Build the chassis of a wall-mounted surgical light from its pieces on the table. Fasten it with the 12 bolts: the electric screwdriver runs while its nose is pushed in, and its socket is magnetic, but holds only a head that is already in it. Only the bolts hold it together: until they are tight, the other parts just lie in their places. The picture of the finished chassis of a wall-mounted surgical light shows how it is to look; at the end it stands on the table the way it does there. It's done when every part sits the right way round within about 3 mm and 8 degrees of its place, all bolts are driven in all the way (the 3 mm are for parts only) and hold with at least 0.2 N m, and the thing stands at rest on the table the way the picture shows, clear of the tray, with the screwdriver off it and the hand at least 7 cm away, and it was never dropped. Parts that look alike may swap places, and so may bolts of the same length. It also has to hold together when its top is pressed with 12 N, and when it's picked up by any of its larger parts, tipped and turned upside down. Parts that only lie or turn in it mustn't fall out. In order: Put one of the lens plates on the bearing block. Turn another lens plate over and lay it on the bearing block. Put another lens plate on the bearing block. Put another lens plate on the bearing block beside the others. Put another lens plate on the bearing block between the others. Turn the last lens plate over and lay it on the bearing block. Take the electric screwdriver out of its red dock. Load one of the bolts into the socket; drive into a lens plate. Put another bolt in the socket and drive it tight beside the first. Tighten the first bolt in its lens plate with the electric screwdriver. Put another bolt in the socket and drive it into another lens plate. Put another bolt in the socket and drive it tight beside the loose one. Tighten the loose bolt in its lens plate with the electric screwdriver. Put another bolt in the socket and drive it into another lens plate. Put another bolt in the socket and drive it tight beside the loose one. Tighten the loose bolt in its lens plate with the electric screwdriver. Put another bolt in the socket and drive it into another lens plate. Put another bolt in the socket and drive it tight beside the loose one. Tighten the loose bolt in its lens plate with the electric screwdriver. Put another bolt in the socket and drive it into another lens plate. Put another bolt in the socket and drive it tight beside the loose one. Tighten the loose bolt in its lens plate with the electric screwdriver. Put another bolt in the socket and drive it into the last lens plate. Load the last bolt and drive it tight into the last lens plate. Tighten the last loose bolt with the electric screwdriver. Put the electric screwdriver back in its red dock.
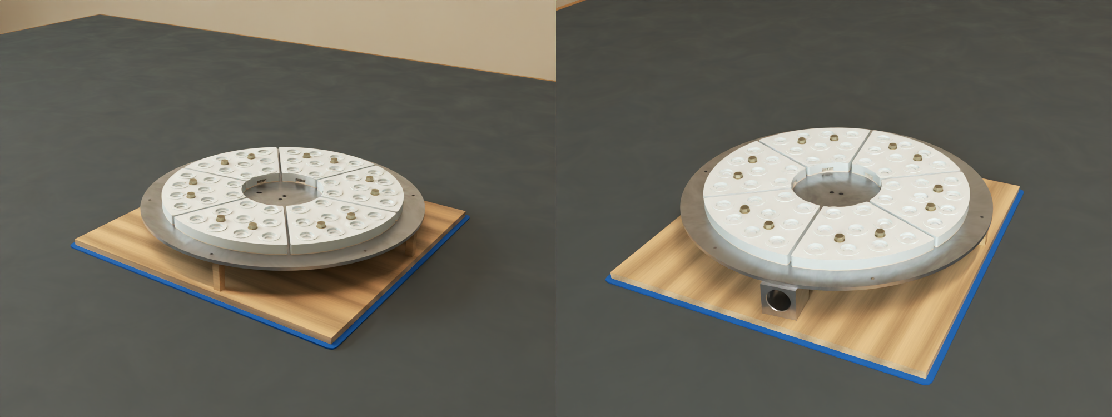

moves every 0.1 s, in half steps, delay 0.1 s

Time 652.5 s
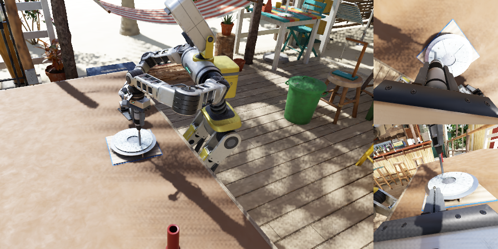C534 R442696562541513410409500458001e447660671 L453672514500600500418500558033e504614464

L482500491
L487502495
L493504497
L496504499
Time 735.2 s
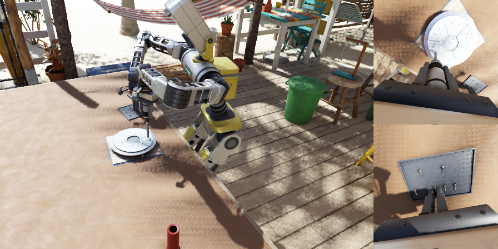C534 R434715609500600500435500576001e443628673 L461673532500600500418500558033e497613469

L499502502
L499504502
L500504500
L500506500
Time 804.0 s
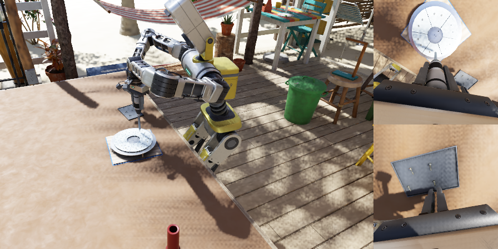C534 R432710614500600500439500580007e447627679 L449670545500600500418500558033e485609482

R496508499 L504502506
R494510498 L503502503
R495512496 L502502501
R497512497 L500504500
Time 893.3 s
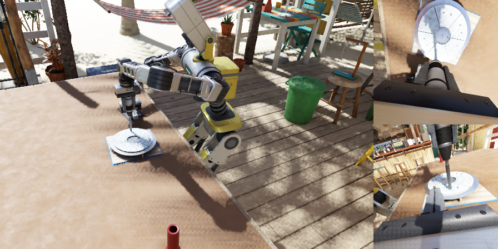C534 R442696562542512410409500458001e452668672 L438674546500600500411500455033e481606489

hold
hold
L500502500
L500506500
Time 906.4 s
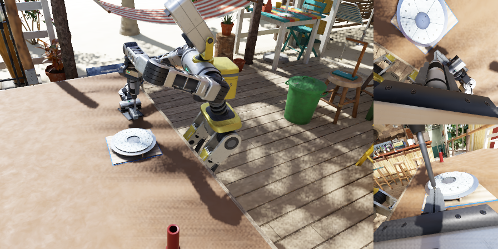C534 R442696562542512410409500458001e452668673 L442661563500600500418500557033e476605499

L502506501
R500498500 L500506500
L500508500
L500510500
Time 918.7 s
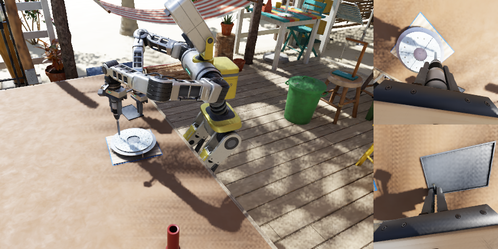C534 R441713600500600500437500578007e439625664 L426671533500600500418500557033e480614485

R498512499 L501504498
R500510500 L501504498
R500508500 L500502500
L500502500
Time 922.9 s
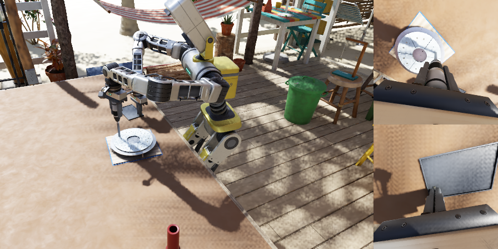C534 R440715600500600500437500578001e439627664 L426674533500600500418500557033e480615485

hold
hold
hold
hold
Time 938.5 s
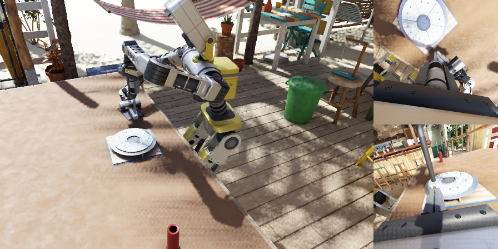C534 R442696562541512410409501459001e451667672 L442659562500600500418500557033e477604498

L499510508
L500508504
L499506502
L500506500
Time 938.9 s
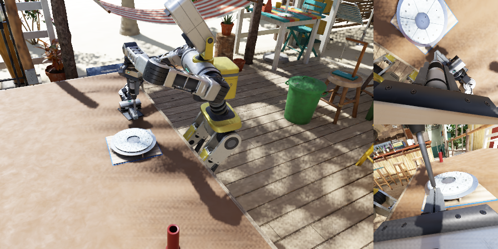C534 R442696562541512410409501459001e451667672 L442661563500600500418500557033e476605499

L500506500
L502508501
L502510501
R500494500 L500512500
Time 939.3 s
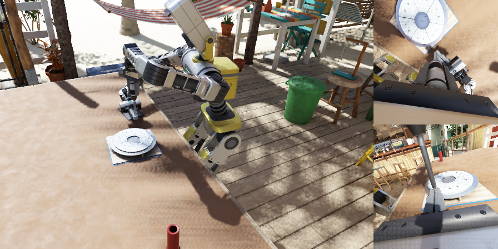C534 R442697562541513410409501459001e451667672 L442662563500600500418500557033e476605499

L500512500
L501510498
hold
L501504498
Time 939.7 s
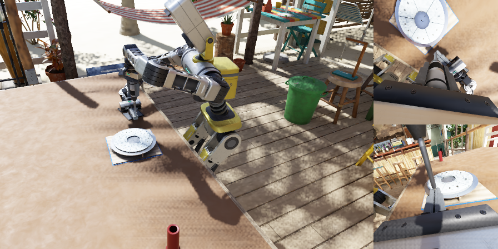C534 R442697562541513410409501459001e451667673 L442663563500600501418500557033e476606498

L500500500
L502500501
L502500501
L500500500
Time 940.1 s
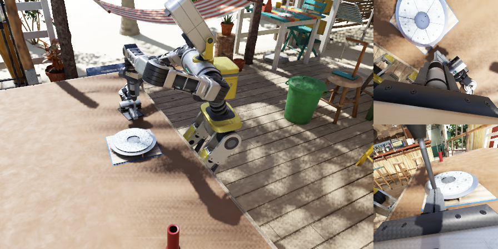C534 R442696562541513410409501459001e451667673 L442662563500600500418500557033e476606499

hold
hold
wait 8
R500498500498500499514
R500498500498500499507
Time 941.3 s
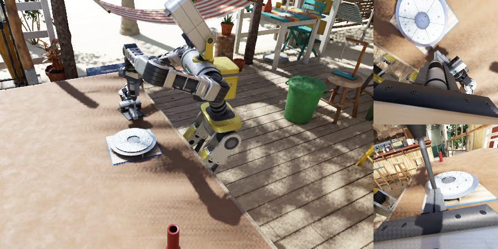C534 R442696562541513410409501459001e452667672 L442662563500600500418500557033e476606499

hold
hold
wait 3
R499502504
R496502509
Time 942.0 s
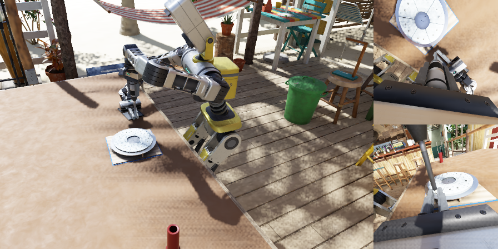C534 R442696562541512410409501459010e452667673 L442663563500600501418500557033e476606499

R494502517503500503500 L501498496
R490502526505500504500 L504496491
R485500539510500506500 L501496481
R482496551516498508500 L496496477
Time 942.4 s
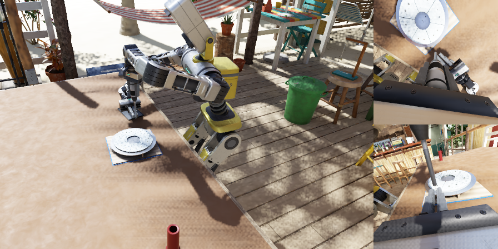C534 R440696568541517410409500459007e452664676 L442663561500600500418500557033e476606497

R478494562524498511500 L490498464
R475490572528500515500 L484500453
R473486582536500518500 L476504441
R472484588540498520500 L470506433
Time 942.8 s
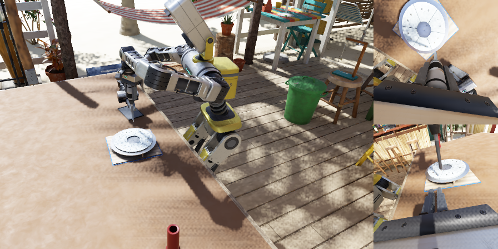C534 R434694584538540417409499458007e455652685 L438663551500600501418500557033e479608491

R472484590543498521500 L464508426
R470484594543498521500 L459512422
R470482594543498521500 L463514430
R470480594545498522500 L468512438e509508482
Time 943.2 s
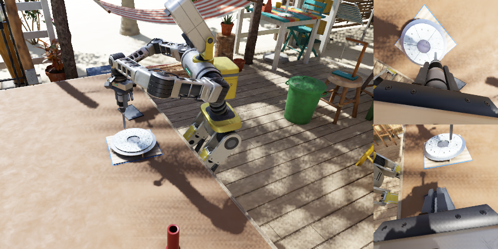C534 R428690604529570435410498457007e460642692 L430666535500600501418500557033e482612484

R470480595545498522500 L474512451
R470478595543496521500 L480512462
R469478597543496521500 L488512476
R469476597543498521500 L492510486
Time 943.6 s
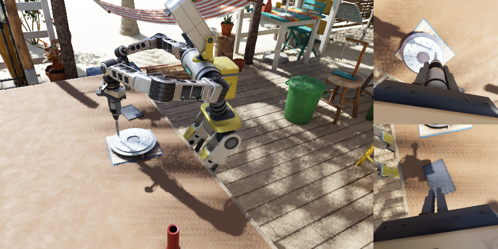C534 R421686625517591463411498455007e464637695 L426669526500600501418500557033e483614482

R472478590542498518500 L496506494
R475480582538498517500 L499504497
R478482569531496514500
R484486554526496510500 L502500501
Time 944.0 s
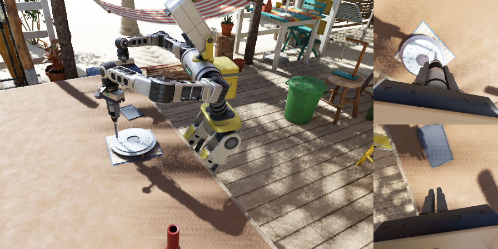C534 R415681644504599490412499453007e467635697 L425670525500600500418500557033e483615481

R487490538519498507500
R491494524511500504500
R495496513506500502500
hold
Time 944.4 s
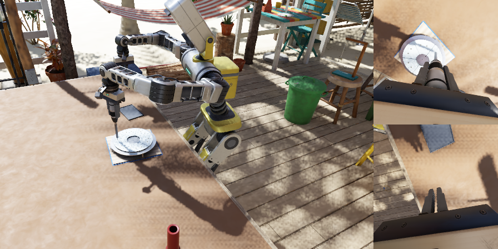C534 R413680650501600500412500453007e467634697 L425670525500600500418500557033e483615481

hold
hold
hold
hold
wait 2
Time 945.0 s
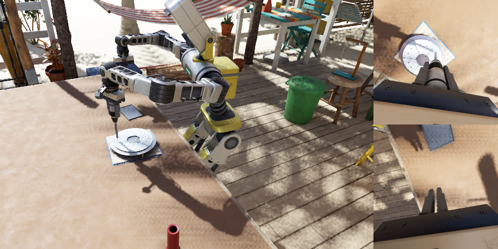C534 R413680650500600500412500453007e467634697 L425670525500600500418500557033e483615481

hold
hold
hold
hold
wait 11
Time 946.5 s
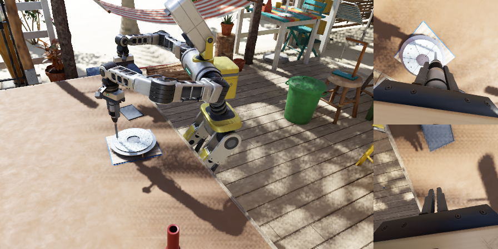C534 R413680650500600500412500453007e467634697 L425670525500600500418500557033e483615481

hold
hold
hold
hold
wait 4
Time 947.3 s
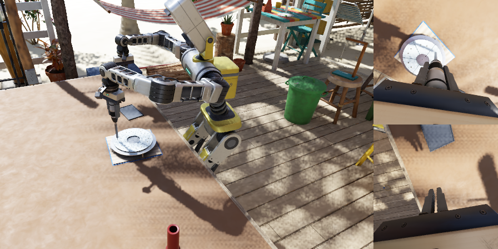C534 R413680650500600500412500453007e467634697 L425670525500600500418500557033e483615481

hold
hold
hold
hold
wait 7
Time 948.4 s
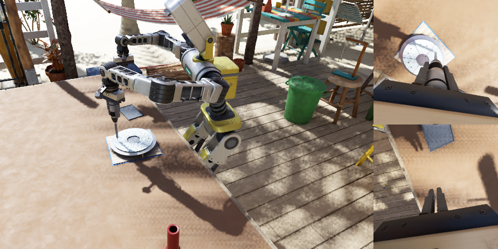C534 R413680650500600500412500453007e467634697 L425670525500600500418500557033e483615481

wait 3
L503500503
hold
L503502503
L503504503
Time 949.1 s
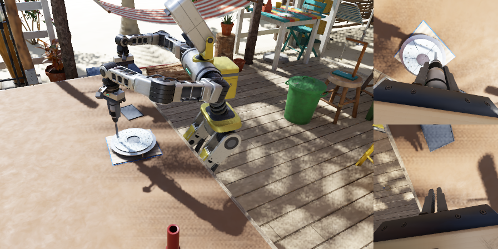C534 R413680650500600500412500453007e467634697 L426671526500600500418500557033e483615481

hold
L500502500
L500502500
L499504502
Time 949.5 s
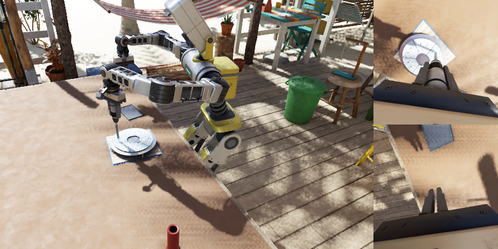C534 R413680650500600500412500453007e467634697 L426672526500600500418500557033e483615481

L499504502
L500504500
hold
L500500500
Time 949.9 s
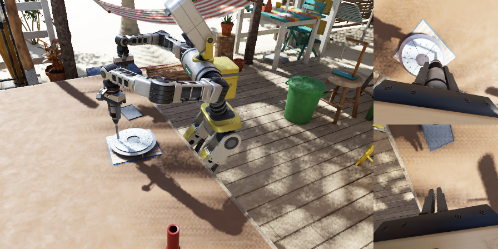C534 R413680650500600500412500453007e467634697 L426673526500600500418500557033e483616481

L500502500
L500502500
L500502500
L500502500
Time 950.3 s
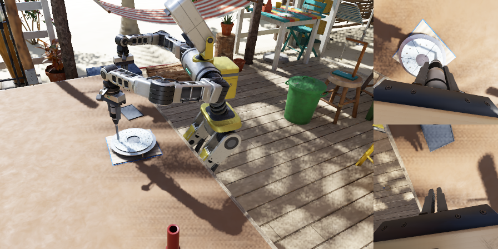C534 R413680650500600500412500453007e467634697 L426674526500600500418500557033e482616481

L500504500
L500506500
L500508500
L500510500
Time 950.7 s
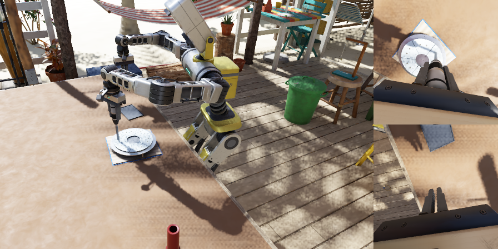C534 R413679650500600500412500453007e467634697 L426674526500600500418500557033e482616481

hold
hold
hold
hold
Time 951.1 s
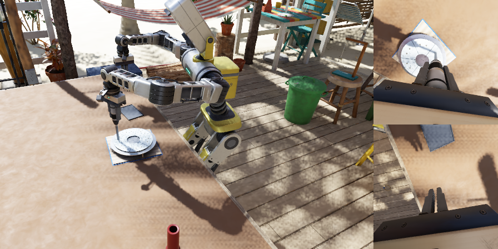C534 R413680650500600500412500453007e467634697 L426674526500600500418500557033e482617481

hold
hold
hold
hold
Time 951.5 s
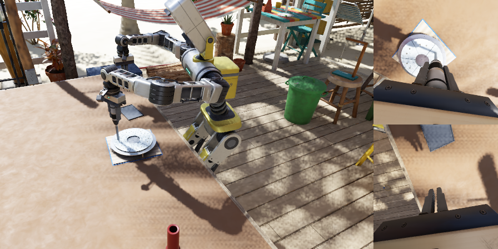C534 R413679650500600500412500453007e467634697 L426674526500600500418500557033e482617481

hold
hold
hold
hold
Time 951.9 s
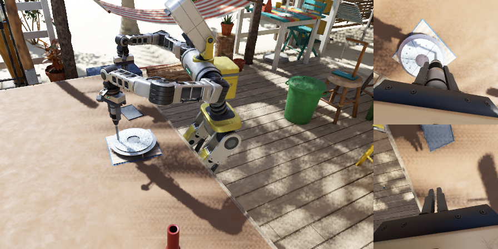C534 R413679650500600500412500453007e467634697 L426674526500600500418500557033e482617481

hold
L500508500
hold
hold
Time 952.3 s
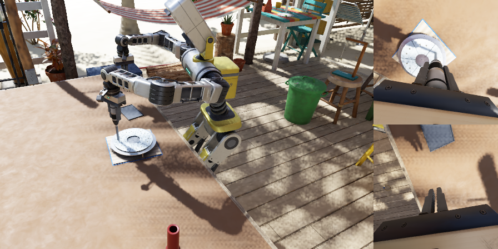C534 R413679650500600500412500453007e467634697 L426675526500600500418500557033e482617481

hold
hold
hold
hold
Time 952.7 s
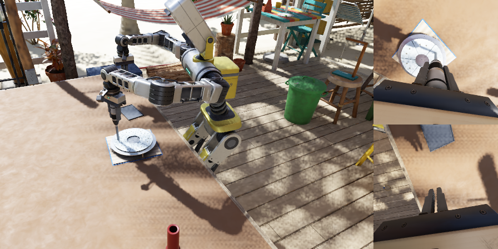C534 R413679650500600500412500453007e467634697 L426675526500600500418500557033e482617481

hold
L500502500
L500500500
L500498500
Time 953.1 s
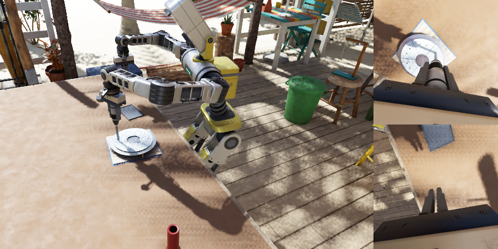C534 R413679650500600500412500453007e467634697 L426674526500600500418500557033e482617481

L500498500
hold
hold
hold
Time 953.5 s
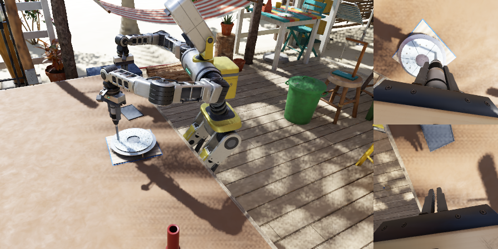C534 R413679650500600500412500453007e467634697 L426674526500600500418500557033e482616481

hold
hold
hold
hold
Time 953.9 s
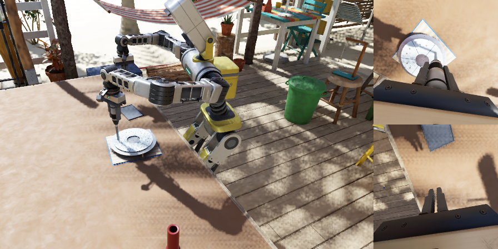C534 R413679650500600500412500453007e467634697 L426674526500600500418500557033e482616481

hold
hold
hold
hold
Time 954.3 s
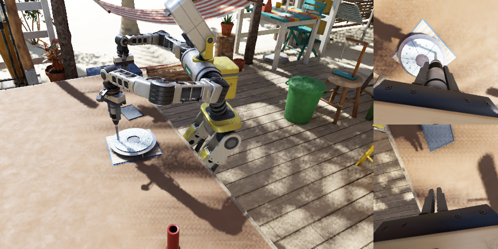C534 R413679650500600500412500453007e467634697 L426674526500600500418500557033e482616481

hold
L500500500
L502504501
L502508501
